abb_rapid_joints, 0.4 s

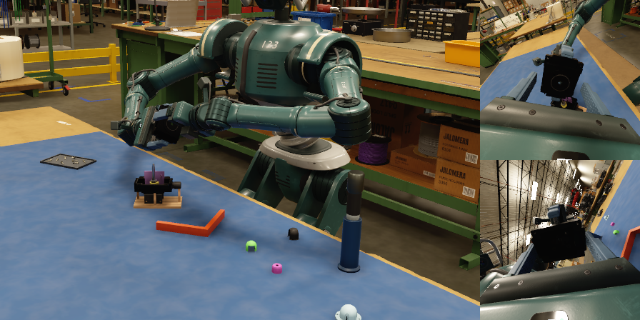R joints 45 53 -76 108 10 46 -70, 376 -36 977, 1 95 31, 50 26 -83, 90. L joints 73 52 -86 120 -49 27 -90, 378 -8 987, -1 -95 -30, -86 16 -48, 86. Torso joints 354. Base. Camera 1232 1306 1377, -60 -74 -30, -78 63 2
T_ROB_R: MoveAbsJ [45.3,52.9,-76.2,108.2,9.8,45.6,-70.4], vmax, fine, tool0;
T_ROB_R: g_MoveTo 89.7;
T_ROB_L: MoveAbsJ [73.2,51.7,-86.2,119.5,-48.5,26.7,-89.6], vmax, fine, tool0;
T_ROB_L: g_MoveTo 86.0;
Set_torso [354.3];
Set_base [0.0,0.0,0.0];

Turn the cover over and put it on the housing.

T_ROB_R: g_MoveTo 79.8;
T_ROB_L: MoveAbsJ [73.7,49.1,-87.9,119.2,-50.7,23.9,-87.8], vmax, fine, tool0;
Set_base [0.1,0.0,0.0];
